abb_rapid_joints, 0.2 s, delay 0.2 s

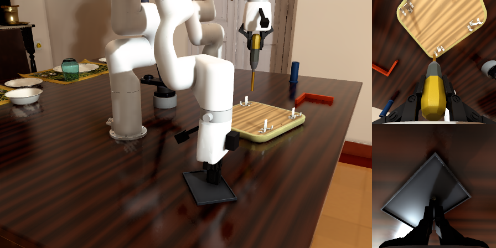R joints -25 14 2 138 -1 28 158, 454 -492 28, 0 0 -100, 0 100 0, 2. L joints 26 -24 10 133 4 70 -21, 341 113 269, 1 0 -100, -81 -58 -1, 31. Camera 766 -1201 454, -45 82 -35, 88 48 0
T_ROB_R: MoveAbsJ [-24.5,13.8,2.0,138.2,-0.9,28.0,158.4], vmax, fine, tool0;
T_ROB_R: g_MoveTo 2.0;
T_ROB_L: MoveAbsJ [25.8,-24.2,10.4,133.4,4.0,70.2,-20.7], vmax, fine, tool0;
T_ROB_L: g_MoveTo 31.4;

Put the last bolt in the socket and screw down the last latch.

T_ROB_R: MoveAbsJ [-24.3,10.9,2.1,138.0,-0.7,31.0,157.8], vmax, fine, tool0;
T_ROB_R: g_MoveTo 0.3;
T_ROB_L: MoveAbsJ [25.9,-22.9,10.8,131.1,3.8,71.1,-20.0], vmax, fine, tool0;
T_ROB_L: g_MoveTo 0.0;
